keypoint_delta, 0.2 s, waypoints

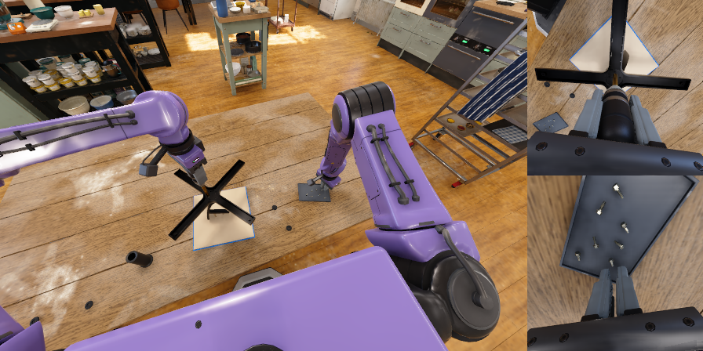R 294 725 428, 17 98 11, -56 0 83, 10. L -191 419 283, -1 100 0, -77 0 64, 35. Base. Camera 754, 0 83 56, 100 0 0

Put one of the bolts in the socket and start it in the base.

R500500500 L501507500508500494492500507 B500500500
